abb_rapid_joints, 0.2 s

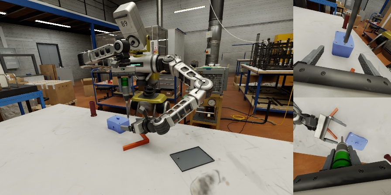R joints 98 -2 -80 85 -84 100 -116, 375 89 253, 1 0 -100, 40 -92 0, 35. L joints 53 51 -84 85 -26 64 -110, 380 105 70, -25 -94 -24, -97 26 0, 100. Torso joints 372. Base. Camera 934 491 406, -86 -44 -28, -44 90 -5
T_ROB_R: MoveAbsJ [97.5,-1.6,-80.0,85.2,-83.5,100.2,-115.6], vmax, fine, tool0;
T_ROB_R: g_MoveTo 34.6;
T_ROB_L: MoveAbsJ [53.5,51.0,-84.1,84.7,-26.3,64.3,-110.3], vmax, fine, tool0;
T_ROB_L: g_MoveTo 99.9;
Set_torso [371.7];
Set_base [0.0,0.0,0.0];

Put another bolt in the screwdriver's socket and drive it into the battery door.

T_ROB_R: MoveAbsJ [99.0,6.5,-81.5,95.6,-80.5,98.5,-106.2], vmax, fine, tool0;
T_ROB_R: g_MoveTo 24.5;
T_ROB_L: MoveAbsJ [57.1,48.2,-88.1,88.6,-34.0,58.3,-104.6], vmax, fine, tool0;
T_ROB_L: g_MoveTo 89.9;
Set_torso [372.6];
